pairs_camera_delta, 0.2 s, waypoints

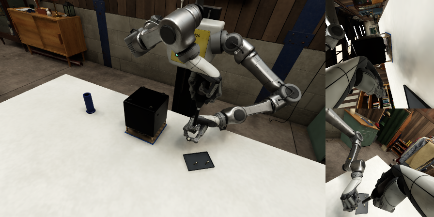R 131 -38 555, -6 79 62, 96 21 -17, 27, tips 15 27 134, 26 70 135, 7 70 135, -12 47 60. L 109 130 692, -58 74 -34, 81 53 -25, 0, tips 19 -44 122, 20 -56 123, 7 -48 70, -11 -46 62. Base. Camera 599, 7 -78 -62

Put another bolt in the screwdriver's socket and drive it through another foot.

R: position x=+1 y=+0 z=+1 rotation rx=-0.1 ry=+0.1 rz=+0.1 grip=-15 thumb thumb_x=+4 thumb_y=+30 thumb_z=-10 index index_x=-2 index_y=-14 index_z=-4 middle middle_x=-1 middle_y=-13 middle_z=-5 ring ring_x=+0 ring_y=+0 ring_z=+0 | L: position x=-2 y=-3 z=+1 rotation rx=-7.7 ry=+1.8 rz=-1.2 grip=+1 thumb thumb_x=-1 thumb_y=-5 thumb_z=-2 index index_x=+1 index_y=+4 index_z=-2 middle middle_x=+0 middle_y=+0 middle_z=+0 ring ring_x=+0 ring_y=+0 ring_z=+0 | base forward=+0 left=+0 turn_left=+0.0
